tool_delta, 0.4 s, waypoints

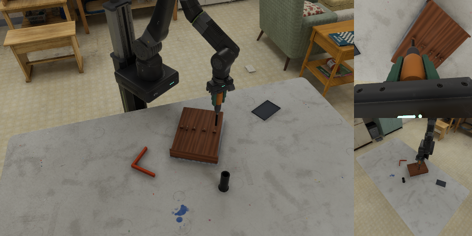R 161 888 977, 0 100 0, -88 0 -47, 37. Base. Camera 1172, -2 71 70, 100 3 0

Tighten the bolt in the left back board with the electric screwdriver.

R487493511500500500463 B500500500
